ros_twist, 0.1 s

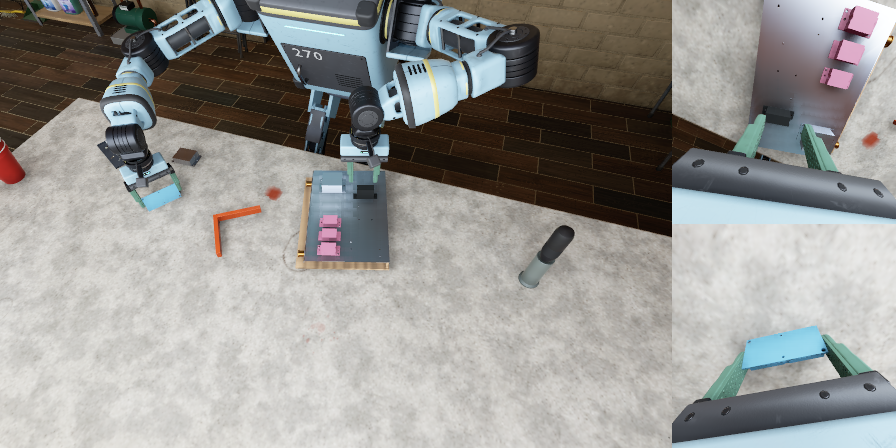R 596 -338 25, 0 0 -100, 81 -58 0, 99. L 445 230 137, 1 0 -100, 30 -95 0, 51. Base. Camera 1096 419 857, -55 -23 -81, -34 94 -3

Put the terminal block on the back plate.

right_twist: {linear: {x: -0.001, y: 0.000, z: 0.048}, angular: {x: 0.00, y: 0.00, z: 0.00}}
right_gripper: {position: 0.089}
left_twist: {linear: {x: 0.012, y: -0.045, z: 0.018}, angular: {x: -0.29, y: -0.10, z: -0.16}}
left_gripper: {position: 0.045}
cmd_vel: {linear: {x: 0.000, y: 0.000}, angular: {z: 0.00}}
